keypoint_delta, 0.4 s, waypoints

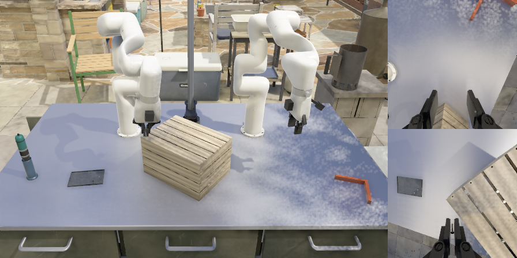R -192 729 1151, -16 98 8, 96 13 26, 6. L 419 727 1183, 0 100 0, 18 0 -98, 50. Camera 976, 0 53 85, 100 0 0

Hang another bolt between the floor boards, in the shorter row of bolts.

R568498501496497512476492527 L499499500501501500501501500
